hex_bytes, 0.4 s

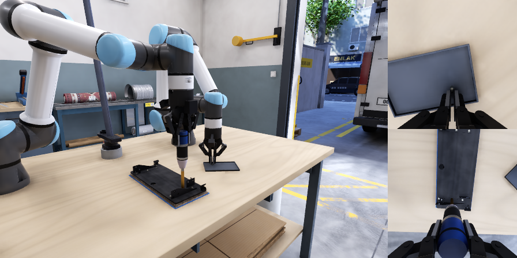R -38 177 669, 0 100 1, 71 -1 70, 35. L 84 351 948, 0 100 0, -99 0 15, 4. Camera 379, 0 22 98, 100 0 0

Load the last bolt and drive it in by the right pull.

7FB7FE80A800800800B37800800800800800800E94
